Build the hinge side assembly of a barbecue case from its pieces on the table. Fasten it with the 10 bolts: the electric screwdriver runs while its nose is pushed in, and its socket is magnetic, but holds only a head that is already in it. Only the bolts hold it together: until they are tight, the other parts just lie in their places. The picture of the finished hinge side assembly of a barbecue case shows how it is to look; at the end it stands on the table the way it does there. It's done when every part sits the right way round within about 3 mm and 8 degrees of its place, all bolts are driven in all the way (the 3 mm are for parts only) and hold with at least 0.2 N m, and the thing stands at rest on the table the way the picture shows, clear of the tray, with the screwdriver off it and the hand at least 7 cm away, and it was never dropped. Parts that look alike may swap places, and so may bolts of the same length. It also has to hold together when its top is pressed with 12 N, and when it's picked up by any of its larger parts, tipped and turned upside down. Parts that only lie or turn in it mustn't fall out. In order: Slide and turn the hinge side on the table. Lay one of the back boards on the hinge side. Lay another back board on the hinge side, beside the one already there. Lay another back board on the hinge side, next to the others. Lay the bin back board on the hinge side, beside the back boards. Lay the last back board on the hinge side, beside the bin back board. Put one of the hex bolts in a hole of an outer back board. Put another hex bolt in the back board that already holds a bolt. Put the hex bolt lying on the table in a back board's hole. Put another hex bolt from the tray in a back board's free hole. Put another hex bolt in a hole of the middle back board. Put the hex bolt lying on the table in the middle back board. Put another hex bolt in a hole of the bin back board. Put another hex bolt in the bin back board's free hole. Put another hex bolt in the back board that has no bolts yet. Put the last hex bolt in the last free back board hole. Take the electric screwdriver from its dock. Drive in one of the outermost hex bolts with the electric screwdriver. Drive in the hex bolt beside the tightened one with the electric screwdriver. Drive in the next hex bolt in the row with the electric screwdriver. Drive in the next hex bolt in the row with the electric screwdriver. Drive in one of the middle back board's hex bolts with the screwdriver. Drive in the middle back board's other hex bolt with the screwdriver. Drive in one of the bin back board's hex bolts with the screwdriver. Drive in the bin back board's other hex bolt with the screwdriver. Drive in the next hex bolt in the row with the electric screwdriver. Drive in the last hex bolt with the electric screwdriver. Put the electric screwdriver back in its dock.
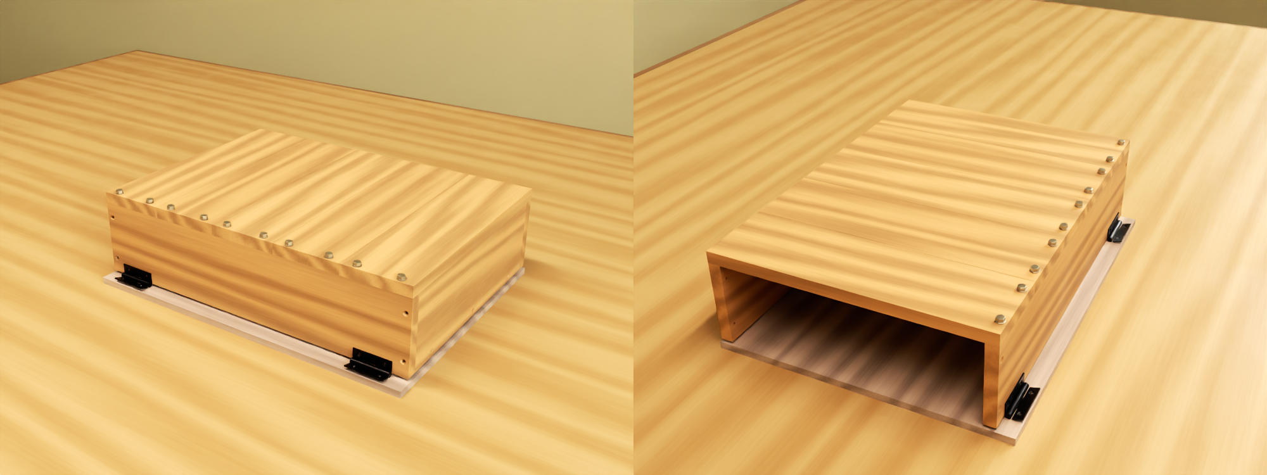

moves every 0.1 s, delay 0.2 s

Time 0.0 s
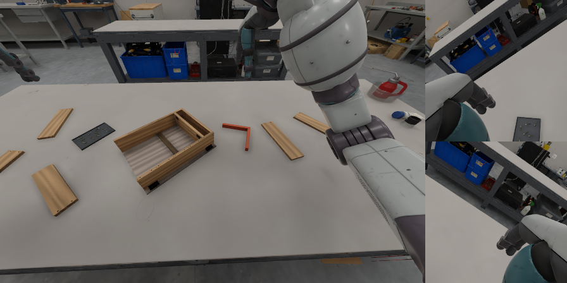C548 R525546381500600499495501600119t521487652i530630654m506630655e598571316 L364543337500600500504500400119t521513652i530370654m506370654e334565233 E498548

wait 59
R500499500 L500499500
R500494500 L500495500e498490495
R500488499 L500488499e496481492
R500482499e498484498 L500482499e496474491
R500479499e497482497 L500479499e497473493
R500473500501500500500e496476497 L500474500501500500500e498468493
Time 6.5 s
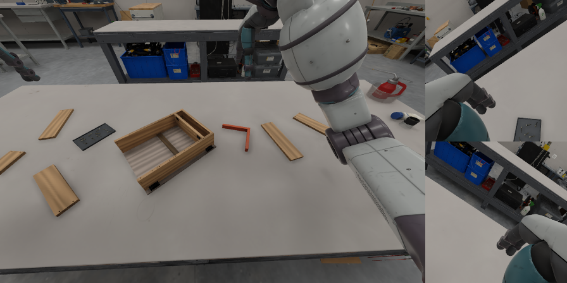C548 R525545382500600499495501600119t521487652i530630654m506630655e598570317 L364542337500600500504500400119t521513652i530370654m506370654e333561231 E498548

R500471500e496473496 L500471500e498465493
R500467500e496469496 L500467499e499462494
R500463500e495465495 L500463500e500460495
R500461500e494463494 L500461500e501459496
